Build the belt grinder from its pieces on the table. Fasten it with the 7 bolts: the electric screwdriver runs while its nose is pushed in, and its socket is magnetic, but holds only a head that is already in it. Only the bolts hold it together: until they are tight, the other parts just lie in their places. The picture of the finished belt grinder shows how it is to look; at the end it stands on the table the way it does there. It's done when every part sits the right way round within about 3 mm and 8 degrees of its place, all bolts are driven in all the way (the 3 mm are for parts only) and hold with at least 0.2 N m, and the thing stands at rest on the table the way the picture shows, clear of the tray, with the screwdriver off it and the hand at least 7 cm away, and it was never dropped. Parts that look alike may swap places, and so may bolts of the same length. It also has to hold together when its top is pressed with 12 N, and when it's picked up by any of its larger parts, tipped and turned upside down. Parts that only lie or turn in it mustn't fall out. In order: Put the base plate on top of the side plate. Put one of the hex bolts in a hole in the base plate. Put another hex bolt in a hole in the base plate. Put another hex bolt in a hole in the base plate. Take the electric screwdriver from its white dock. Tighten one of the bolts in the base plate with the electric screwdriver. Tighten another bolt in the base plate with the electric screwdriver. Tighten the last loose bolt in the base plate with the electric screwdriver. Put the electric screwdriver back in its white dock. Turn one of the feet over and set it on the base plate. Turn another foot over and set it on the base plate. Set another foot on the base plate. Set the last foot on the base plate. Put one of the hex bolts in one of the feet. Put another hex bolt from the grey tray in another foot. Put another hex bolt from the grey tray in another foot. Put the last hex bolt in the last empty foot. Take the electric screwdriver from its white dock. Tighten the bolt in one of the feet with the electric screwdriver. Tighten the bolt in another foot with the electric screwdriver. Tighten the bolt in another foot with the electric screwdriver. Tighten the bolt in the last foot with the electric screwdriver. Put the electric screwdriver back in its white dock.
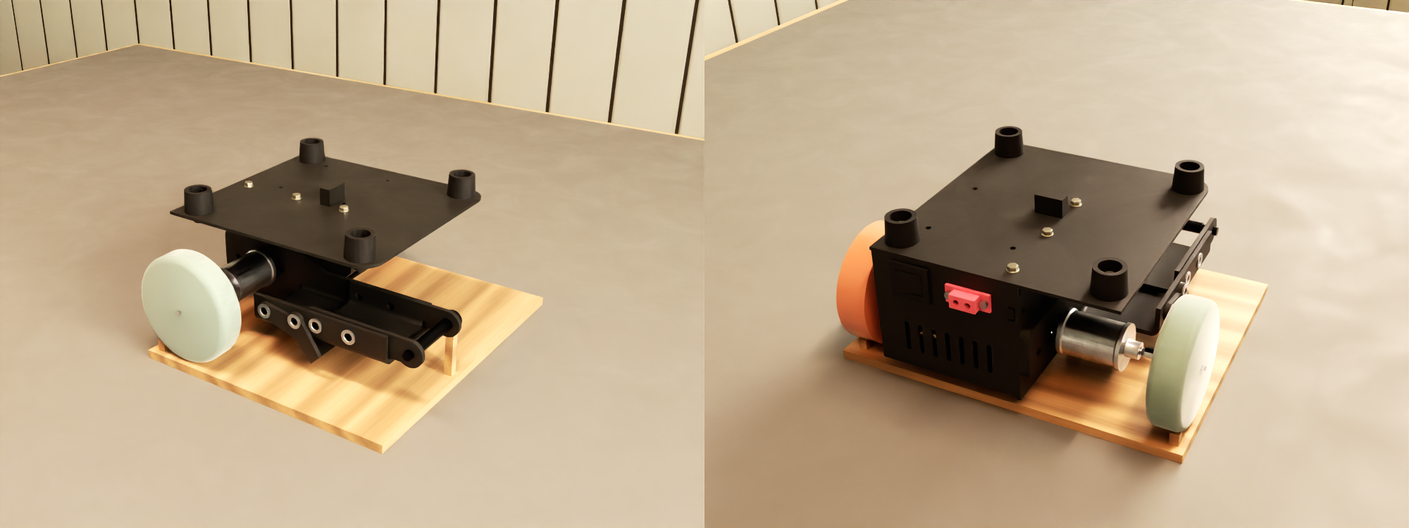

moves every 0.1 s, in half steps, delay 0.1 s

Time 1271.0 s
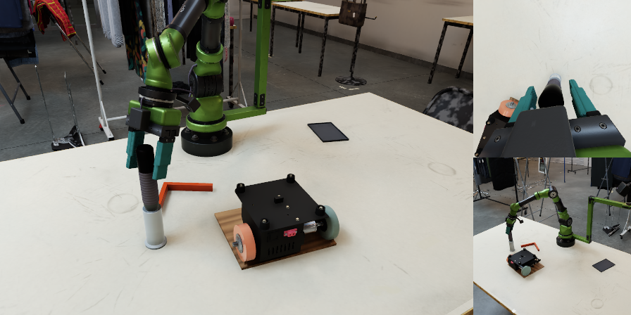C529 R457596405482594472418501558063e489517491

R500510498
hold
hold
R500500500
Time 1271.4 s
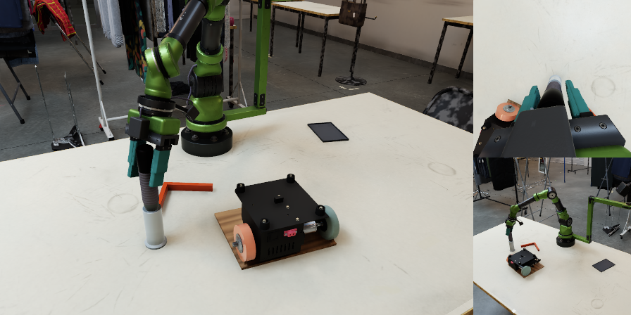C529 R456600404482594472418501558050e489518489

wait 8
R500500500500500500460
R500500500500500500460
R500500500500500500460
hold
R500500500500500500460
R500500500500500500490
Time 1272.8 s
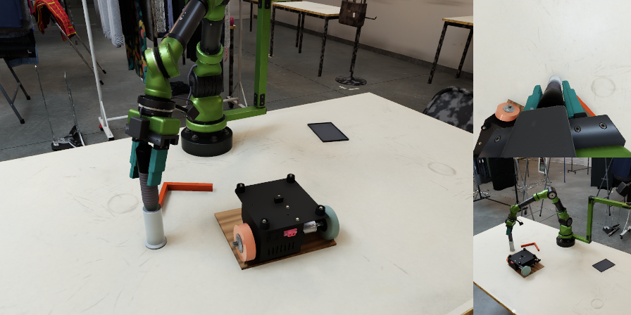C529 R456600404482594472418501558038e489518489

R500500500500500500490
R500500500500500500490
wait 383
R500498500
R500494498
R500482498500500502500
R500470500498500502500
R502454500
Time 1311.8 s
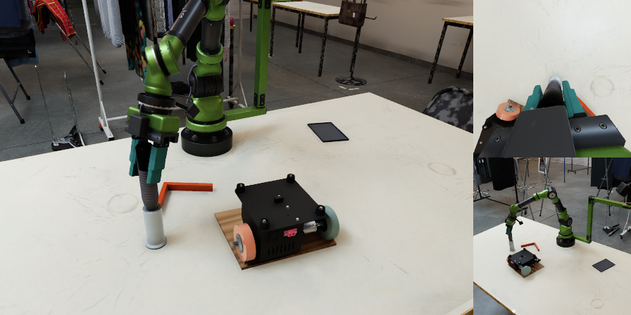C529 R456598404481594472418500558038e489518489

R502440500498500502500
R502428498
R504424499
R512426502502502498500
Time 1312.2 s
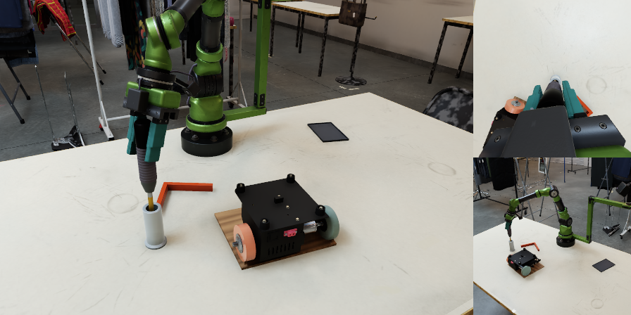C529 R457585404480594472418500558038e488516493

R525430502503504495500
R543442506507506495500
R558456512509506495500
R574472519512510496500
